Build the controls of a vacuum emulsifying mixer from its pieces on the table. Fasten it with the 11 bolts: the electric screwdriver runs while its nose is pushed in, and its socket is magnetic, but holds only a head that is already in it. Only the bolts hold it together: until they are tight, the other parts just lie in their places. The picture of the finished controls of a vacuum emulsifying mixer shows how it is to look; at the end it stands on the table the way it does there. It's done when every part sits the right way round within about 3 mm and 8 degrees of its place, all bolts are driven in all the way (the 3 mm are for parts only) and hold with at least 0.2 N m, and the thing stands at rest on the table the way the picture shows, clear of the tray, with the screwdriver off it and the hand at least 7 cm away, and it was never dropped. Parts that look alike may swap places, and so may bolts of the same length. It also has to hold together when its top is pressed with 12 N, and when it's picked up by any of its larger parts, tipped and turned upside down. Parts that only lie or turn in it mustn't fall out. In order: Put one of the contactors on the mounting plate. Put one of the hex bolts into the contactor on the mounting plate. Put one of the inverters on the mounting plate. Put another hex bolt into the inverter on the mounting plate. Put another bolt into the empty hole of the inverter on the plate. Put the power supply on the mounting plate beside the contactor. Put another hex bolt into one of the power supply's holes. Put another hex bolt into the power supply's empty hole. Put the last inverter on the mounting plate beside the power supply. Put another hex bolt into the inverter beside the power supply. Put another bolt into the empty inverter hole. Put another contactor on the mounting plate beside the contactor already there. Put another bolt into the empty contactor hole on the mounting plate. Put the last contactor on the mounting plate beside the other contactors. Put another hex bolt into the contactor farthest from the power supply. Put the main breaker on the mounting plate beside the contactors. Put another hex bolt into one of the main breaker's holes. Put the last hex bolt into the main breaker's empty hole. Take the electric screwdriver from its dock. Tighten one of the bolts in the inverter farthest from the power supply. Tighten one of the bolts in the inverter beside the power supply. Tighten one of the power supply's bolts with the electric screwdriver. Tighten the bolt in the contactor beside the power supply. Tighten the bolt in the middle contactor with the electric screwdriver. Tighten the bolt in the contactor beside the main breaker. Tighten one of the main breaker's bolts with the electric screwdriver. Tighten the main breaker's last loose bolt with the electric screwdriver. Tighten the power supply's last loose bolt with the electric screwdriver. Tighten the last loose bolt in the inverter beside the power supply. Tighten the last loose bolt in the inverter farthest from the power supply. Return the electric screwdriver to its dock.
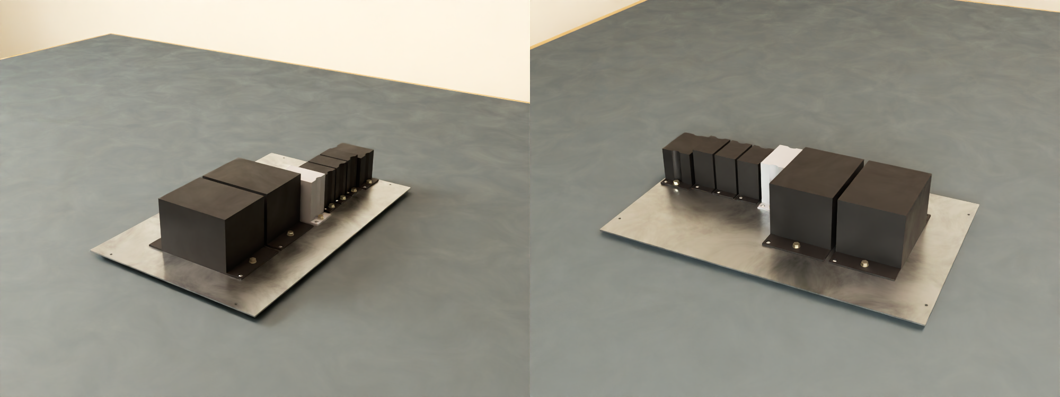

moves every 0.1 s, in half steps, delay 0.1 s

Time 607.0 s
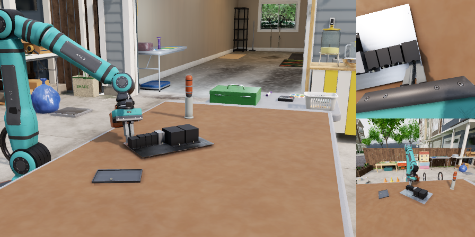C514 R452615604512593466413493451006

R498502501
R498502501
hold
hold
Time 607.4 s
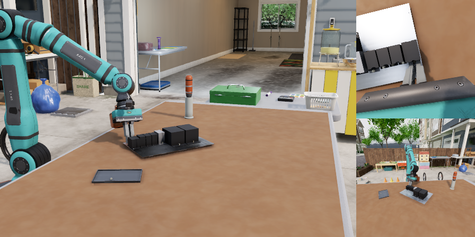C514 R451616604513593465413493451006

hold
hold
hold
hold
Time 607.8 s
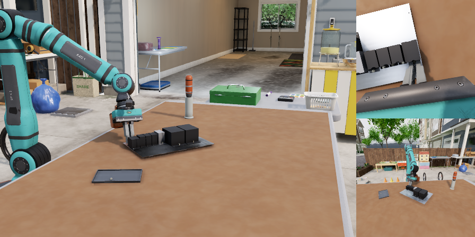C514 R451616604513593465413493451006

hold
hold
hold
hold
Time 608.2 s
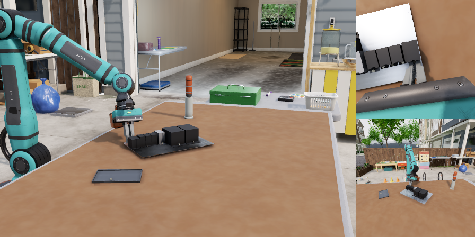C514 R451616604513593465413493451006

hold
hold
hold
hold
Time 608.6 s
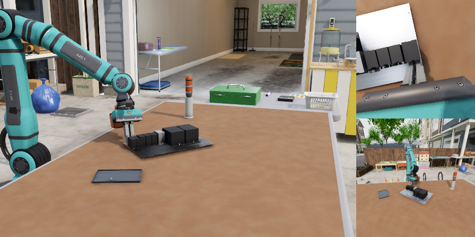C514 R451616604513593465413493451006

hold
hold
R501500502
R501496502
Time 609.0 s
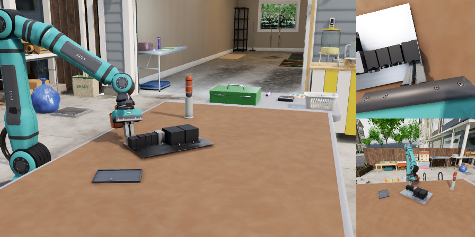C514 R451616604513593465413493451006

R501494502
hold
R498498501
R498502501
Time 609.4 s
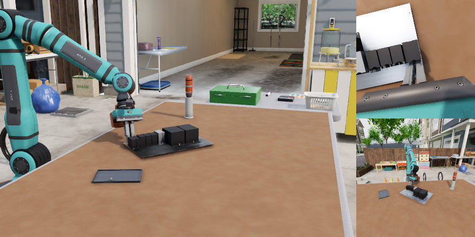C514 R452615605512593466413493451006

R498504501
hold
R500502500
hold
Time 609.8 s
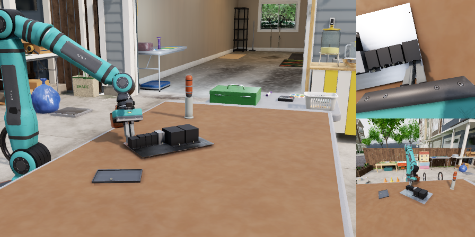C514 R452616605513593465413493451006

hold
hold
hold
hold
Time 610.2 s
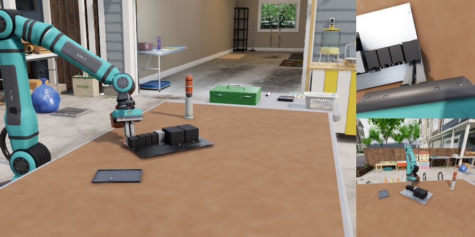C514 R452616605512593465413493451006

hold
hold
hold
hold
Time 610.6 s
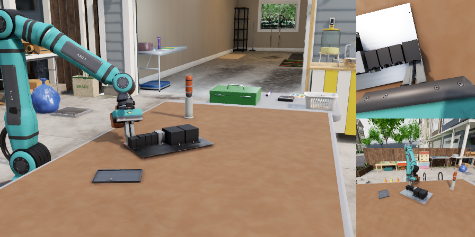C514 R452616605512593465413493451006

hold
hold
hold
hold
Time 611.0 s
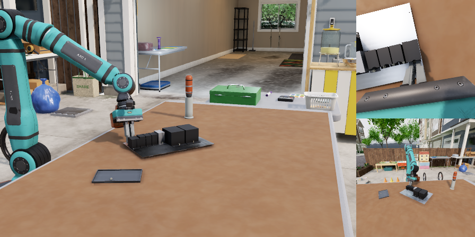C514 R452616605512593465413493451006

hold
hold
hold
hold
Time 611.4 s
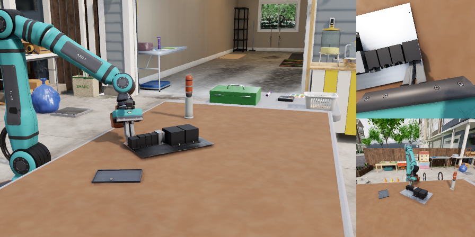C514 R452616605512593465413493451006

hold
R497498499
R496494500
R496492500
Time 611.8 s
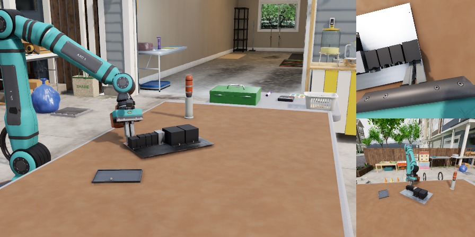C514 R452616605512593465413493451006

hold
R500498500
R500504500
hold
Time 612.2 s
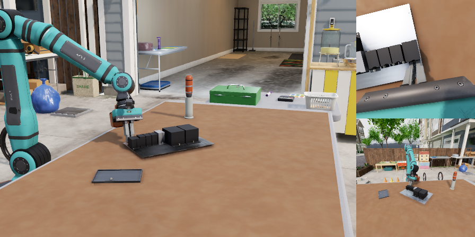C514 R452615604512593466413493451006

R499504498
hold
hold
hold
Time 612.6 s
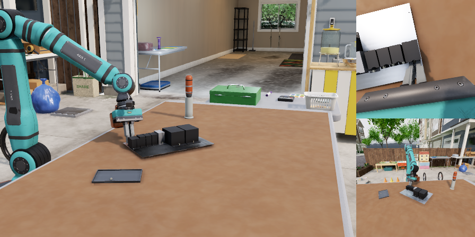C514 R452616604512593465413493451006

hold
hold
hold
hold
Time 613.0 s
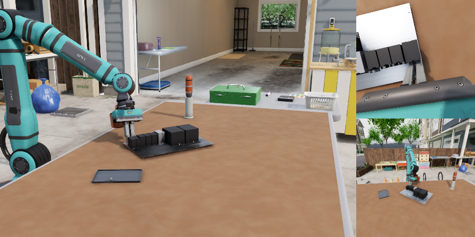C514 R452616604512593465413493451006

hold
hold
hold
hold
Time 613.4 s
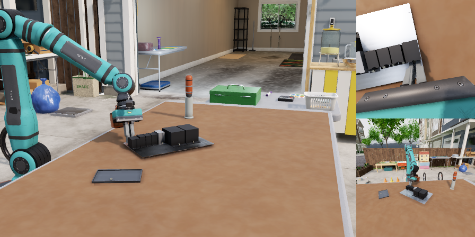C514 R452616604512593465413493451006

hold
hold
hold
hold
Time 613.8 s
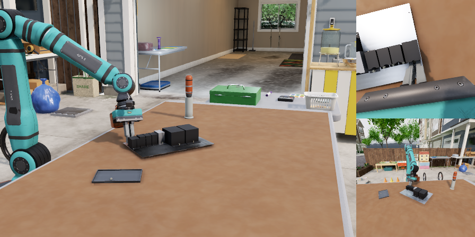C514 R452616604512593465413493451006

hold
R500498500
R500494500
R502492499
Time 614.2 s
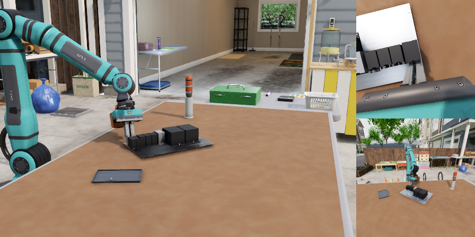C514 R452616604512593466413493451006

R500494500
R500500500
R498504501
R498506501
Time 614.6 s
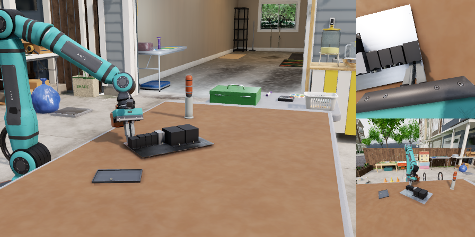C514 R452615604512593466413493451006

hold
R498504501
hold
hold
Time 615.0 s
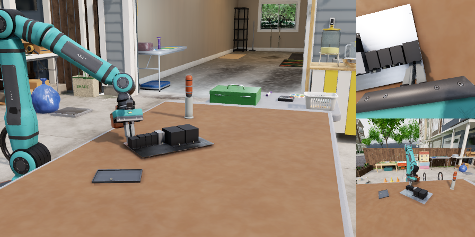C514 R452616604513593465413493451006

hold
hold
hold
hold
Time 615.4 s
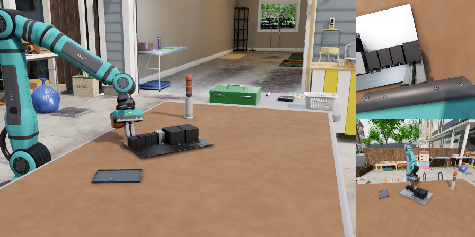C514 R452616604513593465413493451006

hold
hold
hold
hold
hold
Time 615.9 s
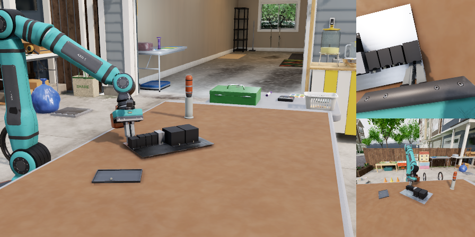C514 R452616604513593465413493451006

hold
hold
hold
hold
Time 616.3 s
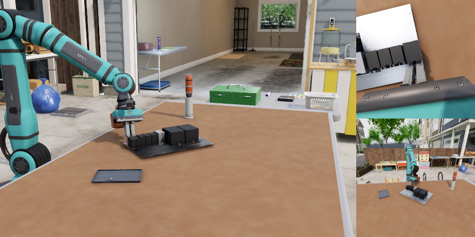C514 R452616604513593465413493451006

R498502501
R498496501
R497492503
hold
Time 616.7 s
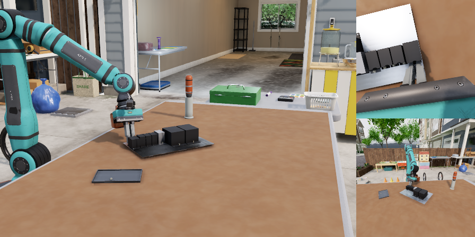C514 R452615604512593465413493451006

R498496501
R500504500
R500506500
R498504501
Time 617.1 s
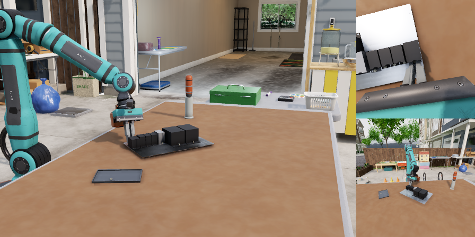C514 R452616605512593465413493451006

R498504501
hold
hold
hold
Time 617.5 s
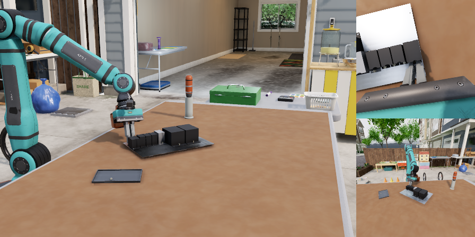C514 R452616605513593465413493451006

hold
hold
hold
hold
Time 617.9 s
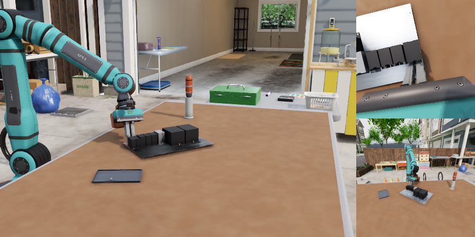C514 R452616605513593465413493451006

hold
hold
hold
hold
